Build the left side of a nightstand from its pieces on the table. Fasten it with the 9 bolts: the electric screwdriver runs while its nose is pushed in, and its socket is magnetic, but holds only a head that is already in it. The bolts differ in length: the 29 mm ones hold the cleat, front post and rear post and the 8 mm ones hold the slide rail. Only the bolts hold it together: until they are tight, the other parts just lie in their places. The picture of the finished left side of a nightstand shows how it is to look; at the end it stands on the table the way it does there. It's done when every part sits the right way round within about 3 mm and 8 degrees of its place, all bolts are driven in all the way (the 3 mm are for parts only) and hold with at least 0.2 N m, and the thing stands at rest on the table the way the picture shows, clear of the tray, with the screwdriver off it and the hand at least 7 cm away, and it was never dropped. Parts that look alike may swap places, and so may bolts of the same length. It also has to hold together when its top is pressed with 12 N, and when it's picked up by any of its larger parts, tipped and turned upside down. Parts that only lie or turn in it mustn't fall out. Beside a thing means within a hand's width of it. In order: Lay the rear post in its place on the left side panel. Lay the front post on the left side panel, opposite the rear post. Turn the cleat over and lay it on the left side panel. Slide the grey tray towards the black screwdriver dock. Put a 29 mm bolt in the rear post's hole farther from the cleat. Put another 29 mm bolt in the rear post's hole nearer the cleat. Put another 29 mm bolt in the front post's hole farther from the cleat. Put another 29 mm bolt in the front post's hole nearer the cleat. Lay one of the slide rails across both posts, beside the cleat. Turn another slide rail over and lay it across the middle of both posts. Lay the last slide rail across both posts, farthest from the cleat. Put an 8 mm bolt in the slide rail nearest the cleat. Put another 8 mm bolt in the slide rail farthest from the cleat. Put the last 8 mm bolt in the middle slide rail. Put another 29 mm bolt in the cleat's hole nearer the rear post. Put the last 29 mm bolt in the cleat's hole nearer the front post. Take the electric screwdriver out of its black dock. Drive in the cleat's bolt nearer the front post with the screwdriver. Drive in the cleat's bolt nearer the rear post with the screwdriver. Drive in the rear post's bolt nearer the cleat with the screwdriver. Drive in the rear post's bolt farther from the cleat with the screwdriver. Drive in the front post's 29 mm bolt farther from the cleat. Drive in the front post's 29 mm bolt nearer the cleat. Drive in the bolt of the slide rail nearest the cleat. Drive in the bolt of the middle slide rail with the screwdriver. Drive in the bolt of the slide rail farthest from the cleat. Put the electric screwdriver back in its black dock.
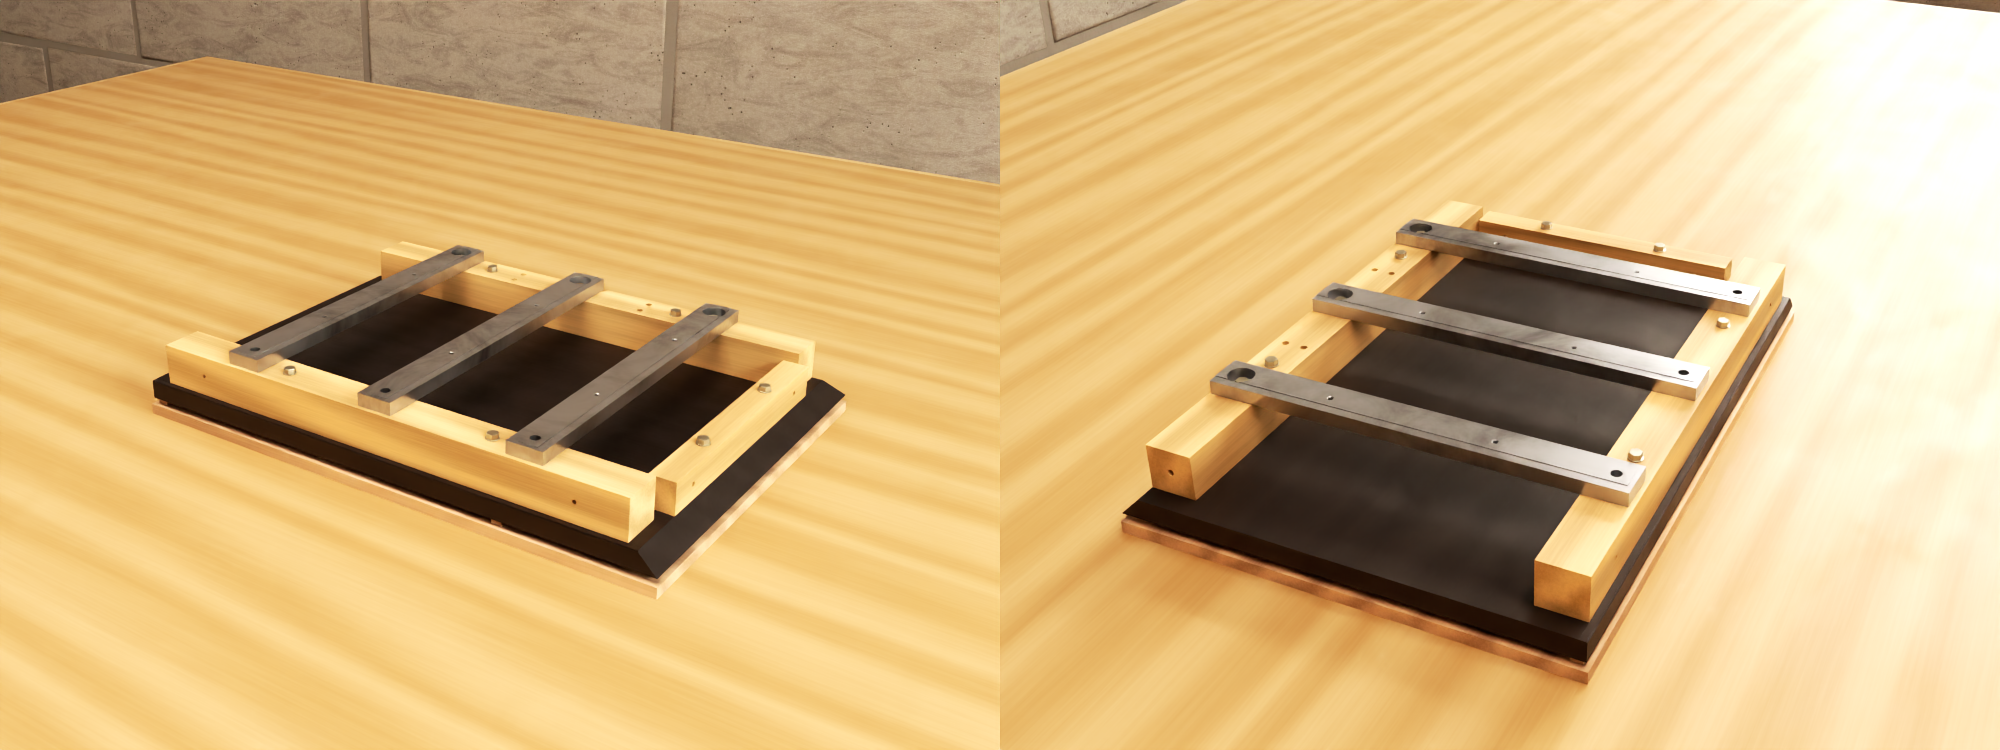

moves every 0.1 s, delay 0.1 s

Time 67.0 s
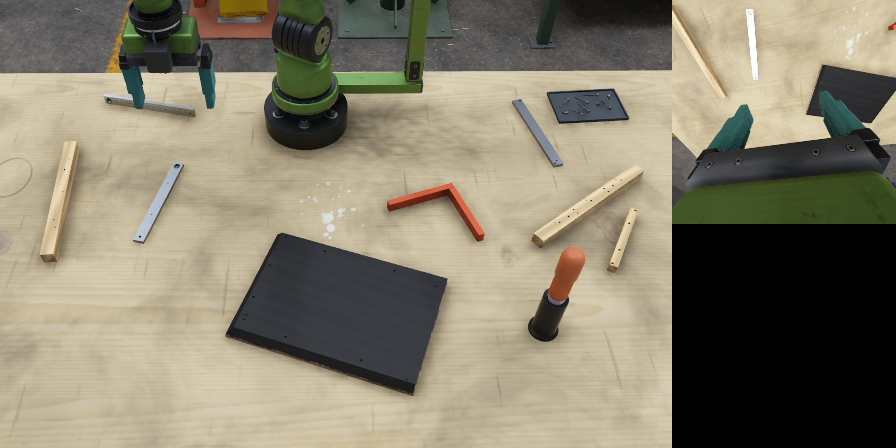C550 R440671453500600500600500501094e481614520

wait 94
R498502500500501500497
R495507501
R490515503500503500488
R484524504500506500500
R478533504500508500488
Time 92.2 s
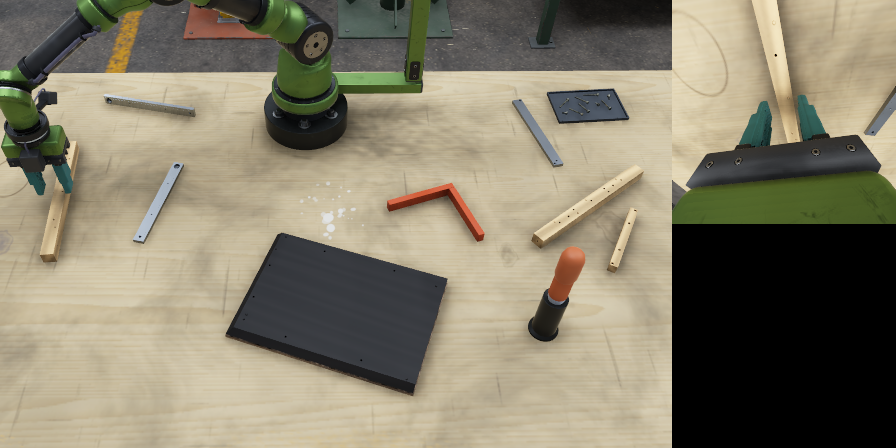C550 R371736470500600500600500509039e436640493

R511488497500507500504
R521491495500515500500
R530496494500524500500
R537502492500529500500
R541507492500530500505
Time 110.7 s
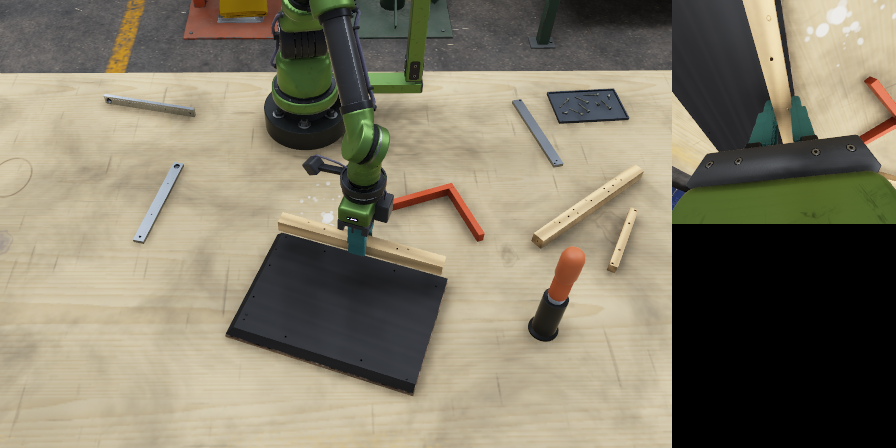C550 R510729431500600500533500594023e491623489

R500518502
R500518501
R500514500499500500500
R500509499
R500505499
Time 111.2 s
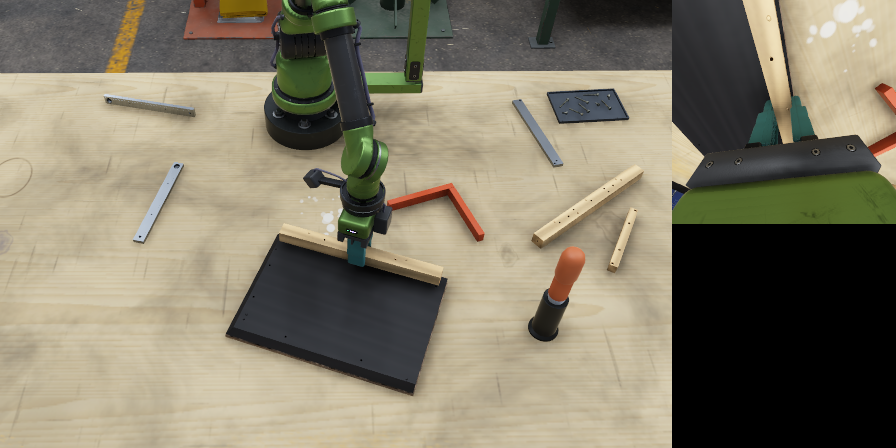C550 R510737432500600499533501594023e492625485

R500503499
R500503500
hold
R500502501
R500502500
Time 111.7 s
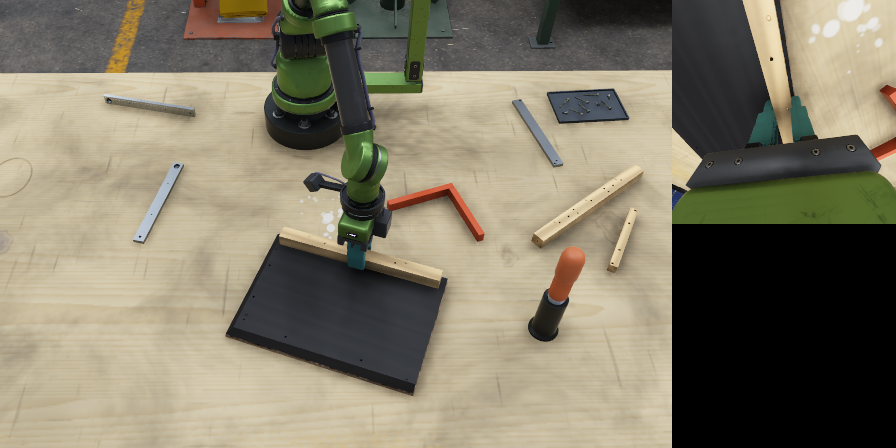C550 R510739432500600499533501594023e492626484

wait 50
R500501500500500500514
hold
hold
hold
hold
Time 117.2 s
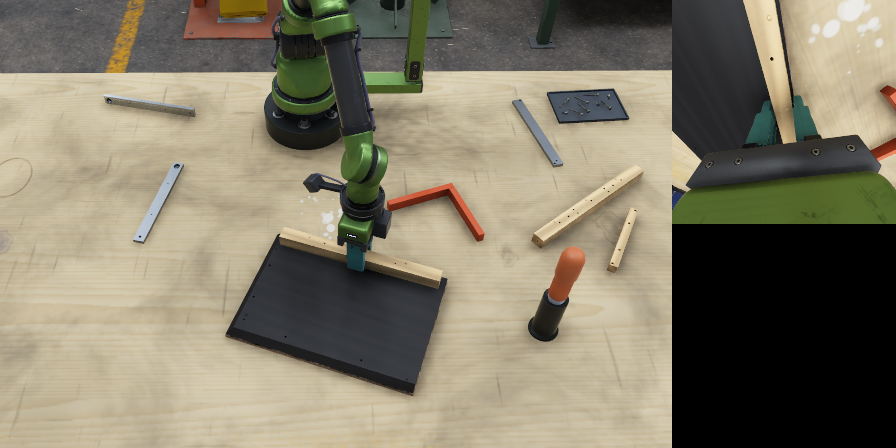C550 R510739432500600500533501594037e492626484

R500498500
R500494501
R502489501500501500500
R506485502500502500500
R515484503500506500500
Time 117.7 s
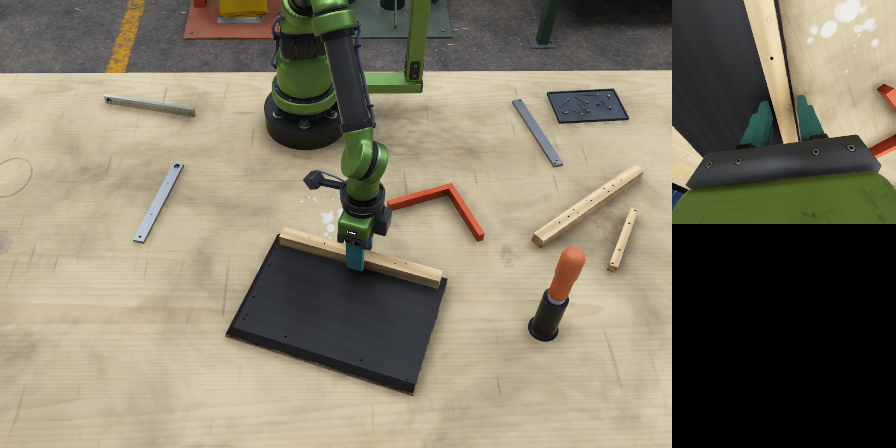C550 R510737432500600500534501594037e492625485

R524486506500510500500
R535491511500514500500
R545495516500518500504
R550498521500520500500
R549499524500521499503
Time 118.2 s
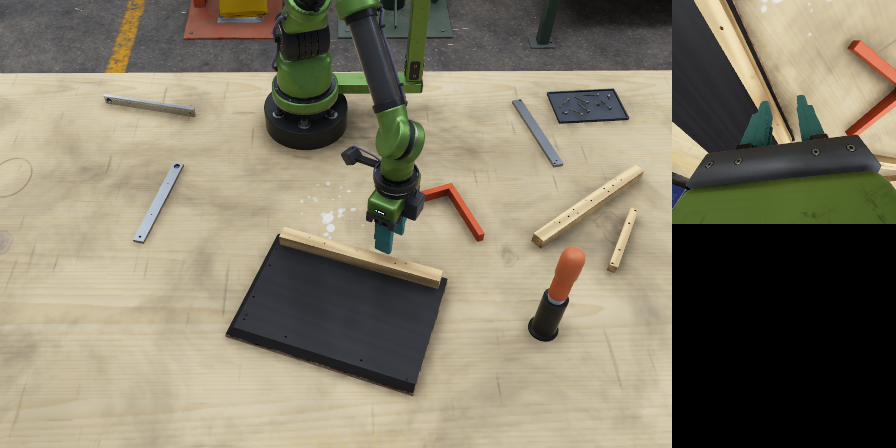C550 R525731437499600499552501585037e498623490

R548500527500521499500
R547502529500521499500
R544502531500521500500
R541500532500521500500
R540499533500521499500
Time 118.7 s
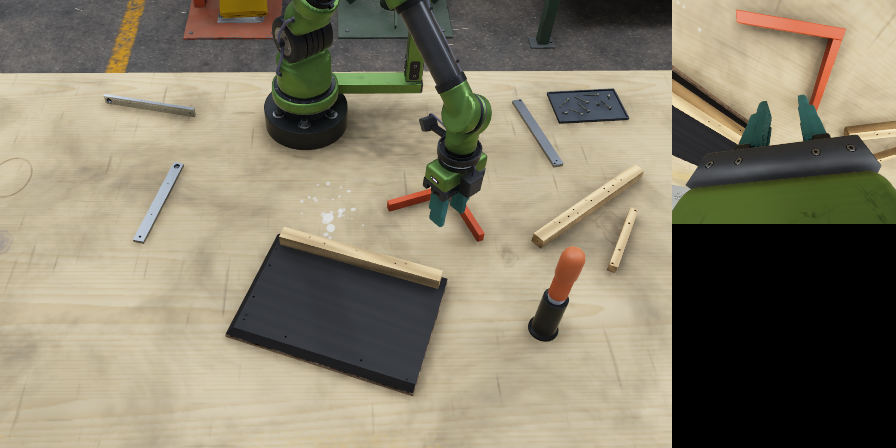C550 R552731453499600499583501556040e511624497

R541501535501521499500
R542502536501520499500
R543502535500519500500e520507508
R543502533500518500500e518509501
R543504532500518499500e517512496
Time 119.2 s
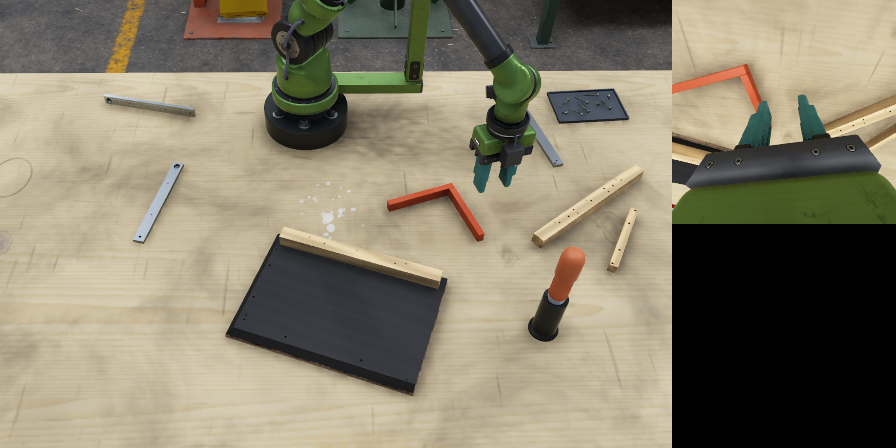C550 R572731470499600500597501526040e519626501

R540503530500516499500e517513495
R536501528500514499500e517513497
R529499522500511499500e513511497
R521499515500507500500e509509496
R511499508500504500500
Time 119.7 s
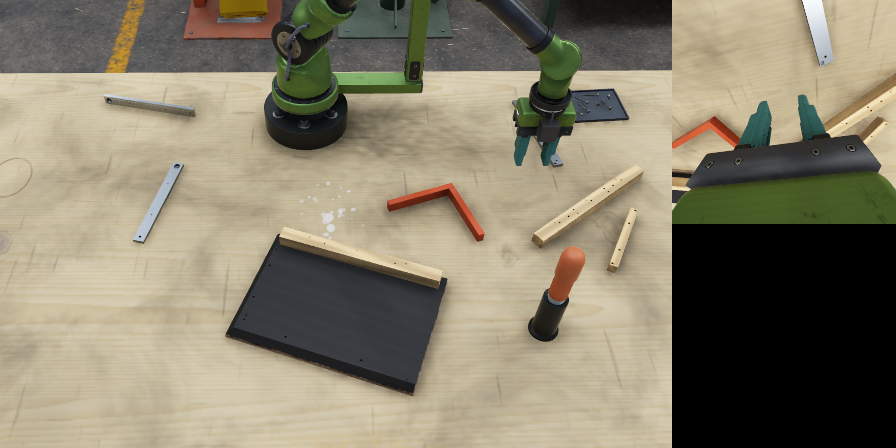C550 R593732486500600500600500498040e529633499

R504500503
hold
hold
hold
hold
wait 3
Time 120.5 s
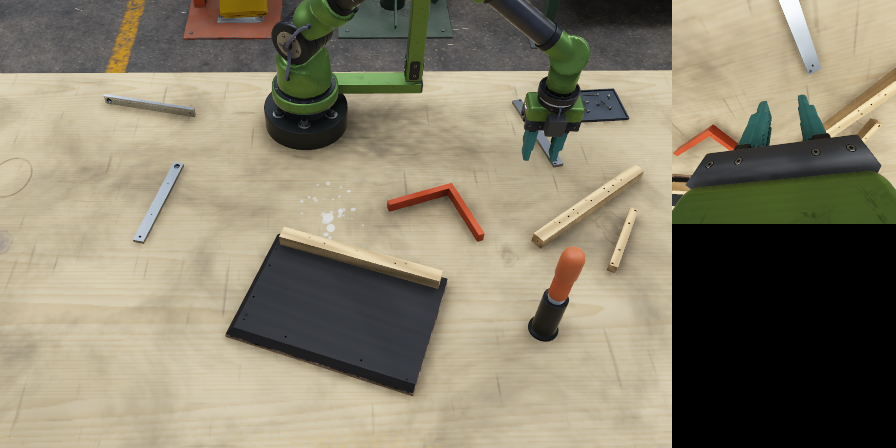C550 R595732488500600500600500496040e530634499

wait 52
R502500496500504500500e499502494
R503501490500508500500
R507503480500516500500e504510488
R511506471500524500500
R513508464500531500500
R514509461500533500500
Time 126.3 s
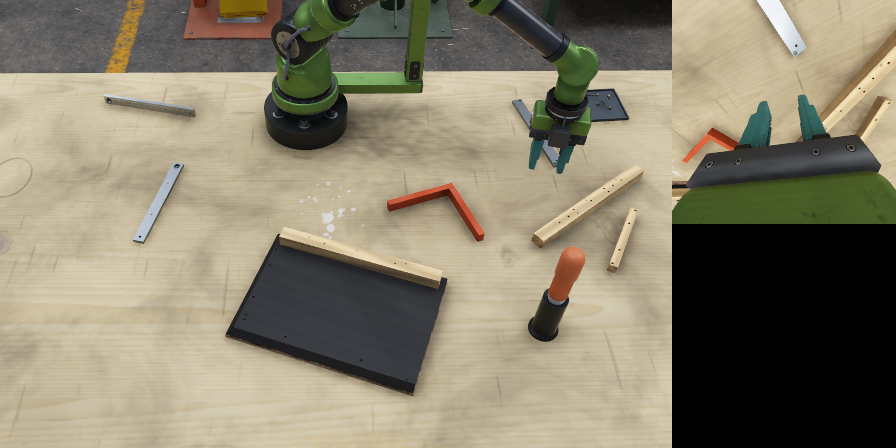C550 R598733480500600500596500473040e532638494

R513508461500533499500
R513507463499531499500
R510505471499525500500
R507502481500517500500
R504500489500509500500
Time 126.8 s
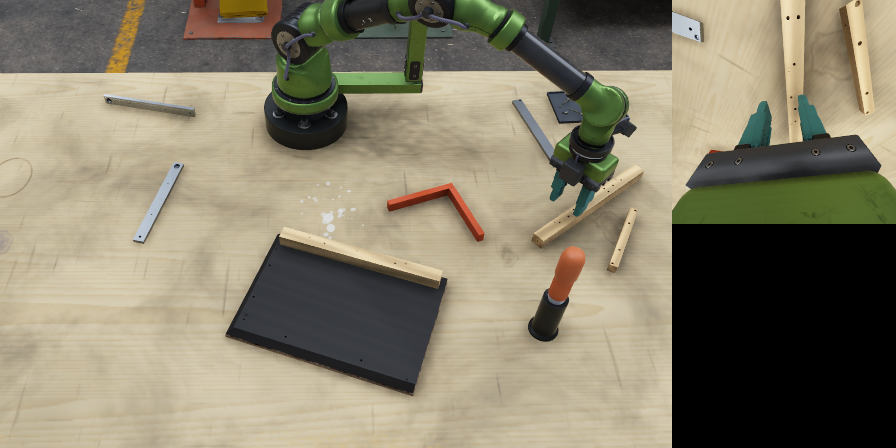C550 R605737461499600500567500426040e539650489

R502500495
hold
hold
hold
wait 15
R500503500
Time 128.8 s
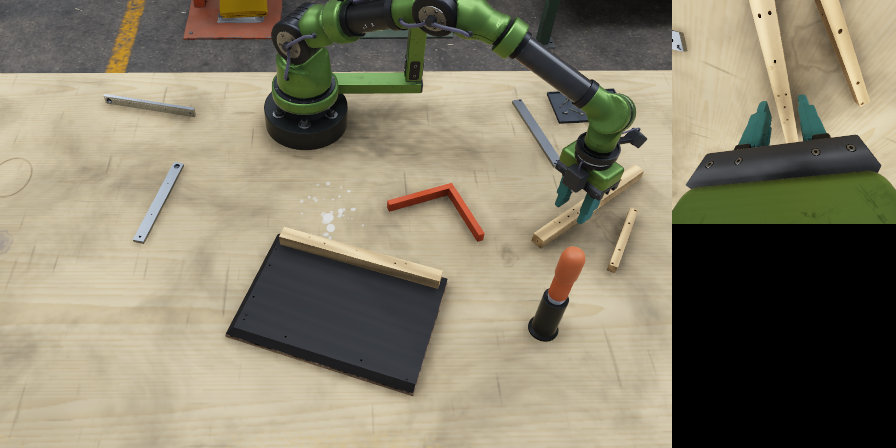C550 R606737458499600500561500421040e540652489

R499506500
R499512500
R499515500
R500514500
R500509500
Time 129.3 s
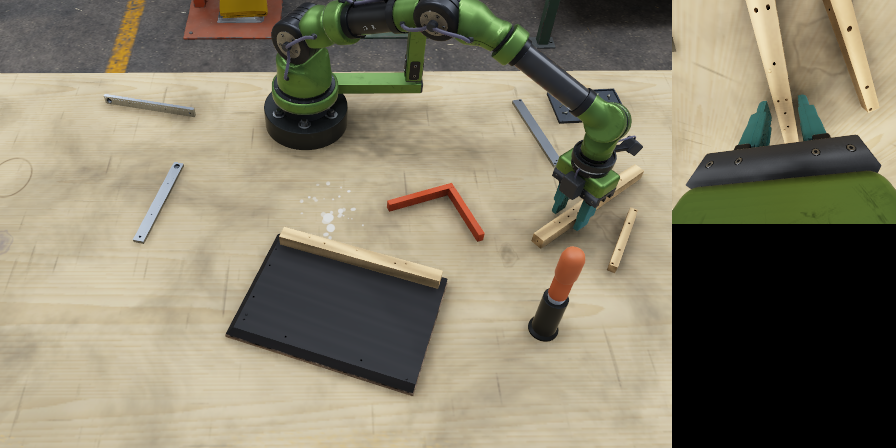C550 R605742458499600500561500421040e541654488

hold
hold
R500500500
R500500500500500499461
hold
R500500500500500500500
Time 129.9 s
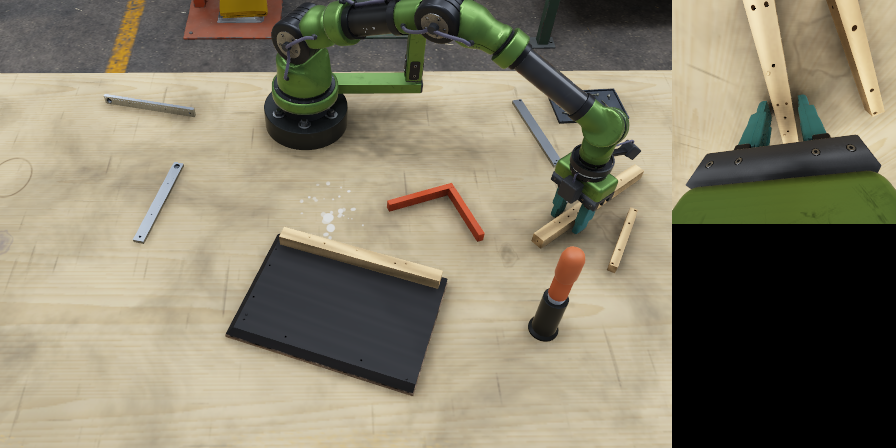C550 R605744458500600500561500420040e541654488

hold
hold
hold
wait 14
R500498500
R500494500
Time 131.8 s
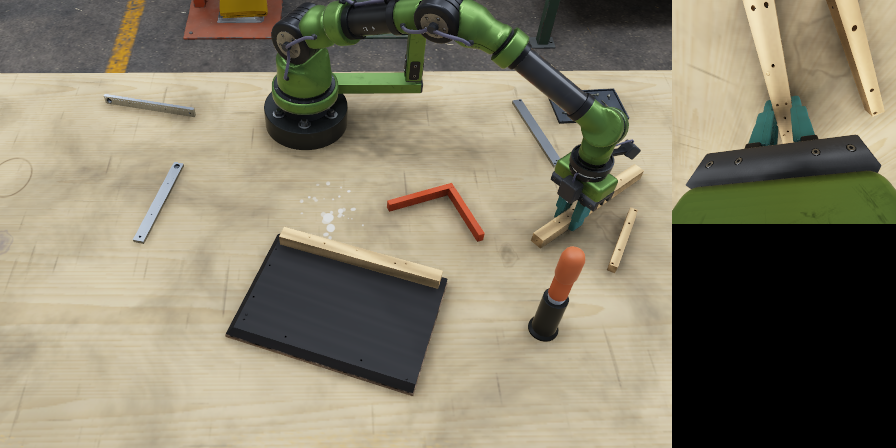C550 R605744458500600500561500421023e541654488

R499487500
R498481499500499500500
R494477494500496500500
R488475488500492500500
R480476483500487500500
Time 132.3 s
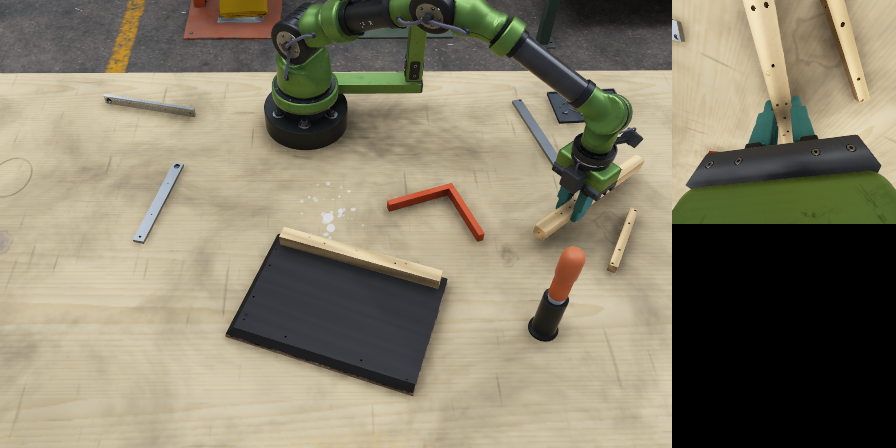C550 R603734455500600500565500424023e538649488

R472479479500482500500
R466481474501479500500
R463482471501477500500
R461484470500476500500
R461487470500475501500
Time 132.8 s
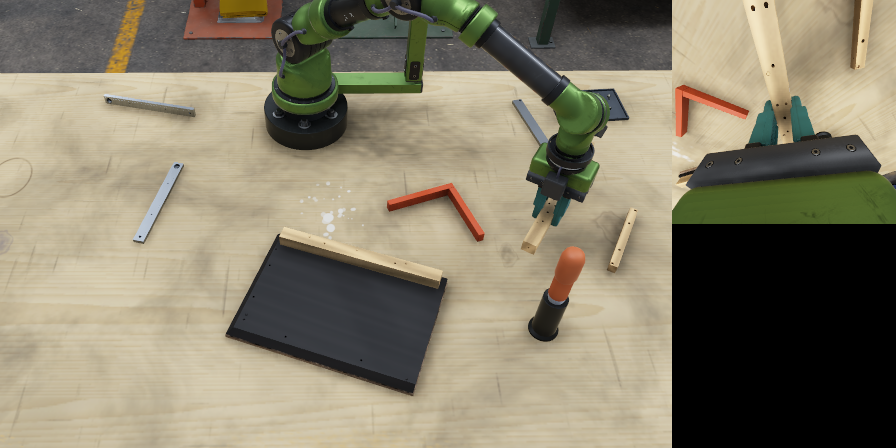C550 R585724441501600500589499455023e524640483

R460490470500474501500e473493486
R459492471500474500500
R460495471500473500500
R461498472501473501500
R460499471501473501500
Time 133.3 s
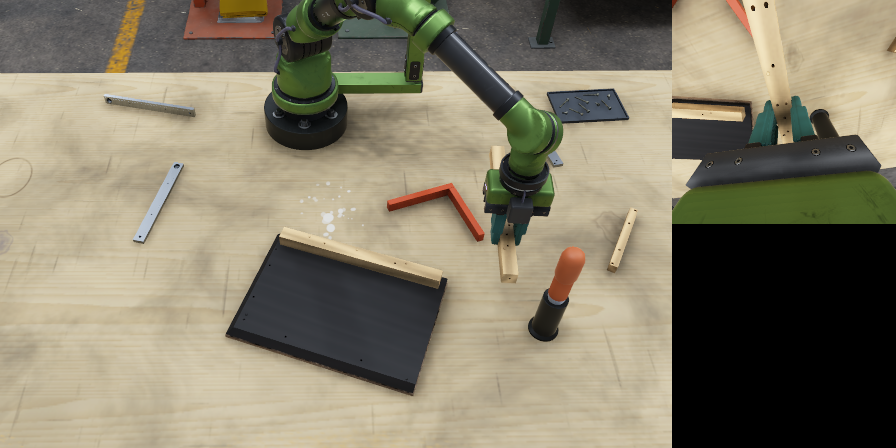C550 R566720427500600500600500498023e513637478

R458500470500472500500
R458500469500472500500
R458500468500473500500
R458501468500474500500
R457504471500474501500
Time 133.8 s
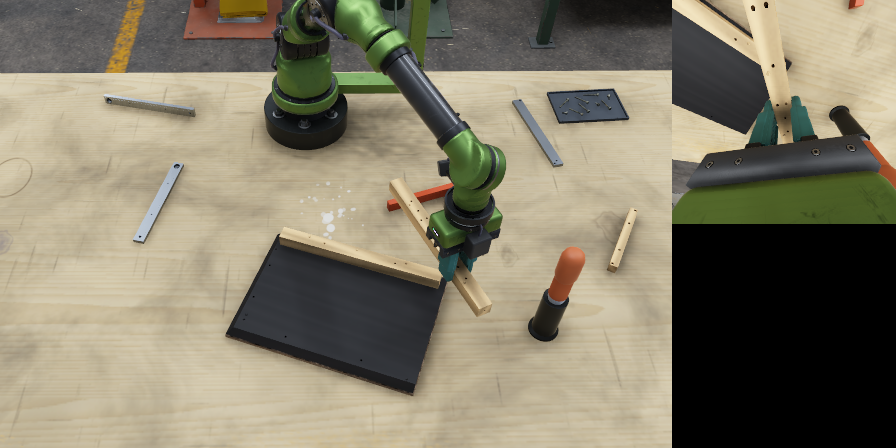C550 R543720410500600500589500546023e501638471

R458506470500474501500
R458508468500475500500
R458509468500475500500
R458509470500476500500
R462509474500478501500
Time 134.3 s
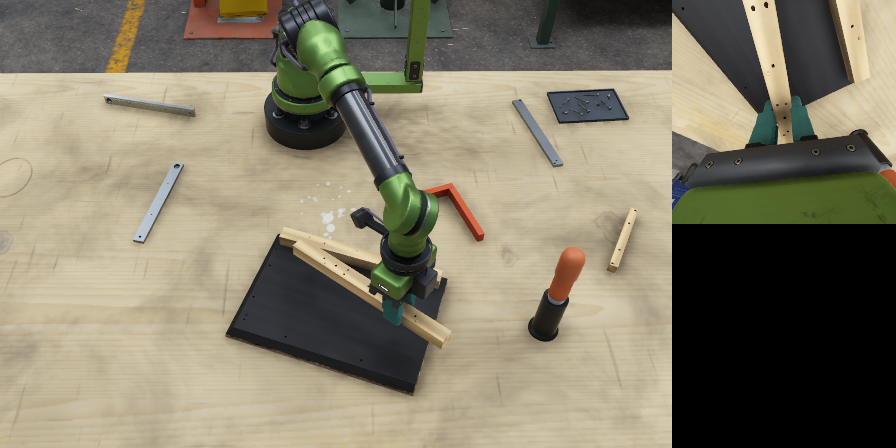C550 R519725392500600500555500584023e489648461

R468508478500481501500
R477507484500486501500
R485505490500491500500
R493503495500495500500
hold
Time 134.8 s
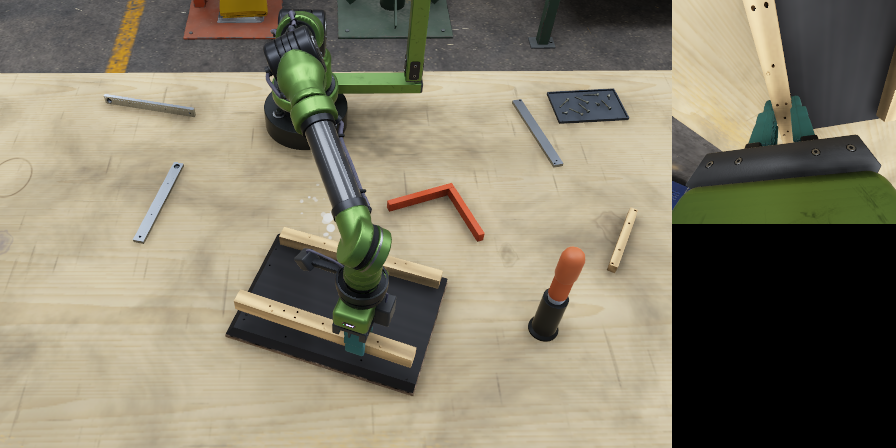C550 R508728385500600500534500594023e485654457

hold
R500499500
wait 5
R500500500500499500500
hold
hold
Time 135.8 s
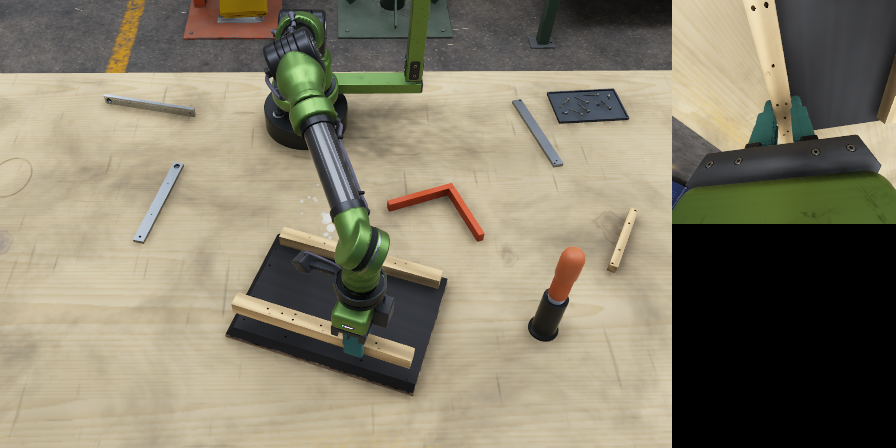C550 R508728385500600500534500594023e485654457

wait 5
R500501500
R501506500
R502512500
R502516500
R501517500
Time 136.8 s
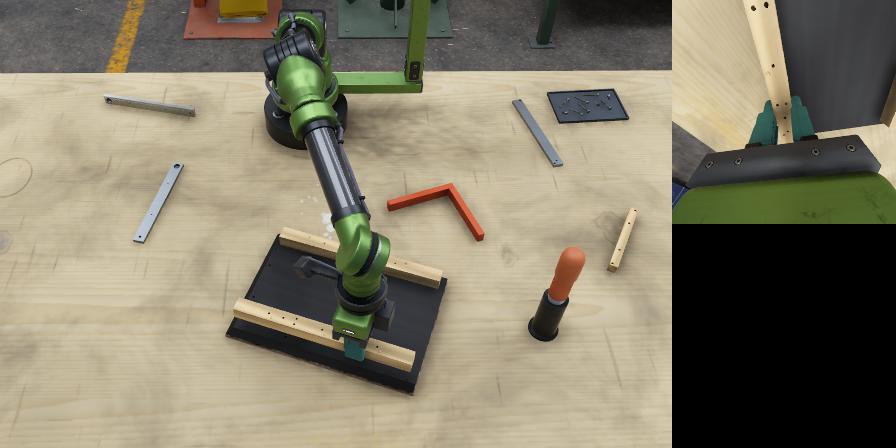C550 R508733385500600500533500594023e485656456

R500515501
R499511501
R499507500
R500504500
R500503500
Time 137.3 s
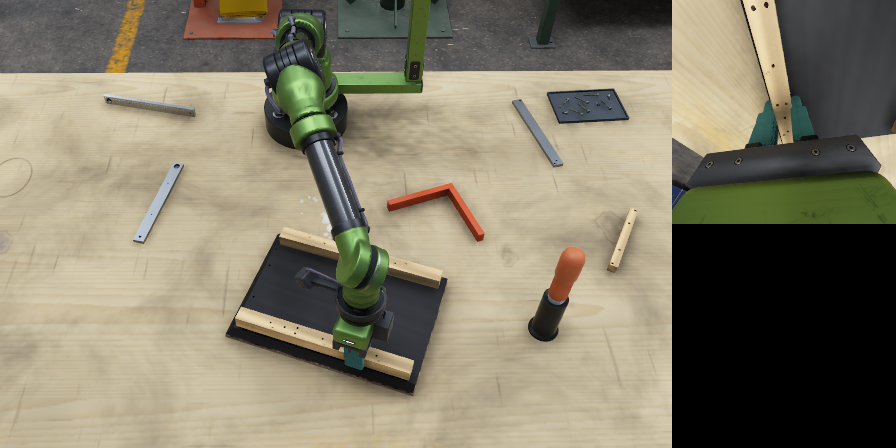C550 R508738385500600500533500594023e485658455

R500503500
R501503500
hold
R501501500
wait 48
R501501500500500500515
R501501500500500500513
hold
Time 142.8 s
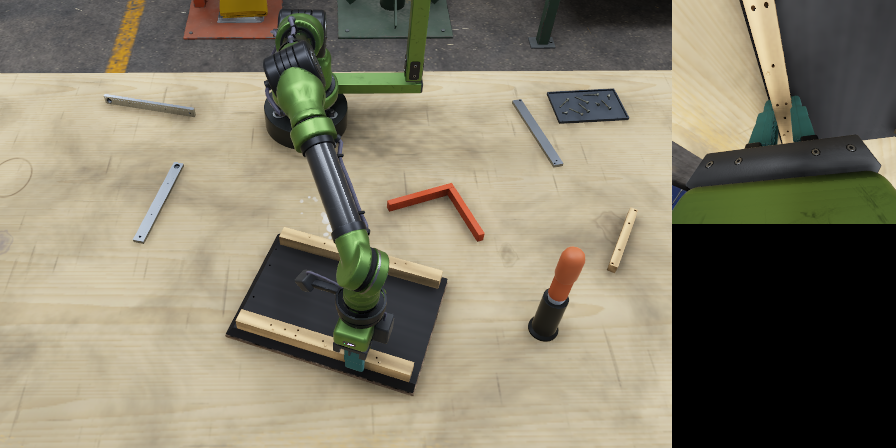C550 R508739385500600500533500594023e485659455

hold
hold
hold
R499499500
R499496500
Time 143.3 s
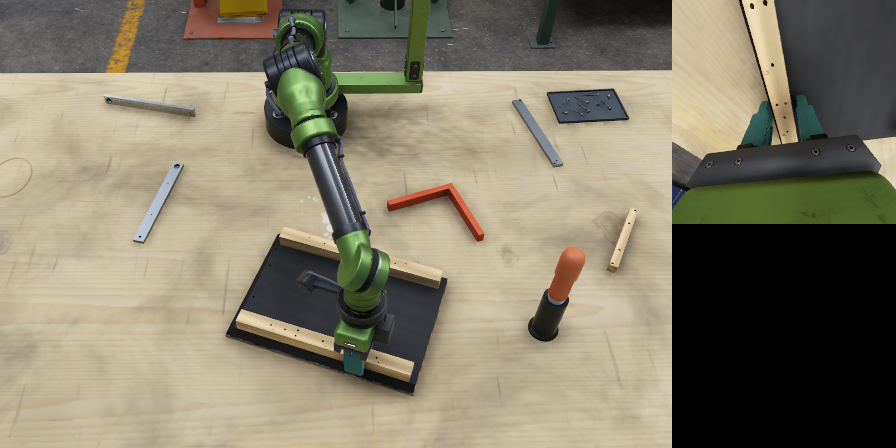C550 R509739385500600500533500594036e485659455

R500493500
R502488501500501500500
R505484504500502501500
R512482509500504500500e502487506
R521485514500506500500
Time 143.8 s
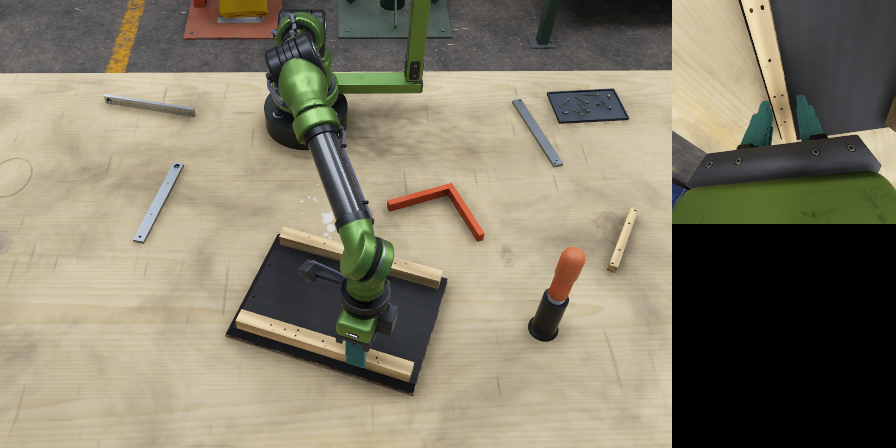C550 R510733386499600500535500594036e486656456

R530491519500510500500
R538498525500512500500
R542502528500513500500
R543502530500514500505
R542500532500515500500
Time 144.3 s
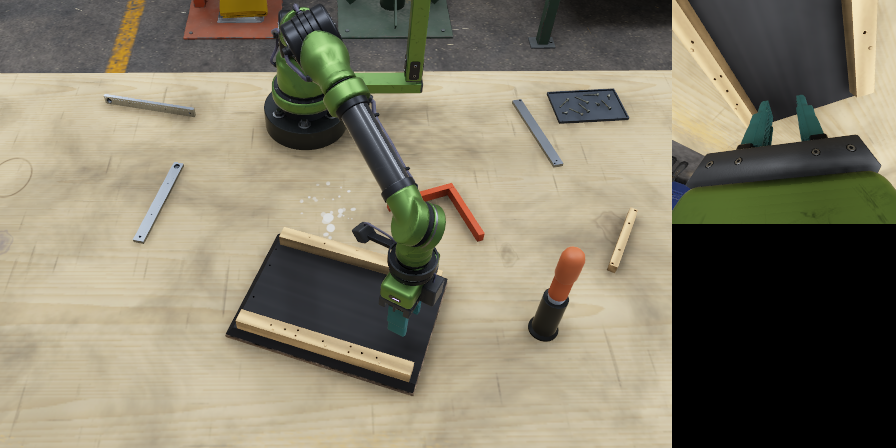C550 R531731400499600500555501583036e494647463

R541499533500515500504
R542499533500515499500
R543499532500515499500
R542500532500515500500e519496509
R541501532500516500500
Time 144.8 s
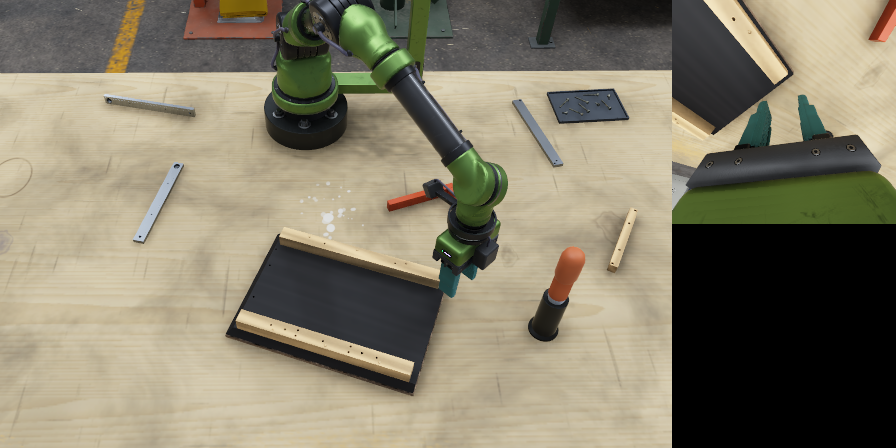C550 R551731416500600499574501567040e502642468

R540502532500516499500
R541501531500516499500
R542499532500516500500
R543498534500515500500
R543499535500515500500
